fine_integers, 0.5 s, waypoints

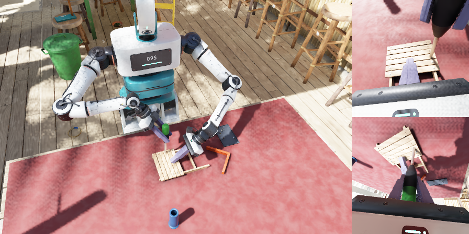R 414 -4 161, 36 52 -77, -82 57 0, 35. L 476 7 40, 1 -72 -69, -100 0 -1, 0. Base. Camera 1231 -249 1186, -66 23 -72, 32 95 1
41448,-351,16114,-11544,22164,4161,3499,47591,694,3959,17473,-17544,7575,0,0,0,0

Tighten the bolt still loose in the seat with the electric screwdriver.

41594,-349,15740,-11503,22160,4184,0,47350,914,2879,17577,-17612,7350,11,-17,1,0
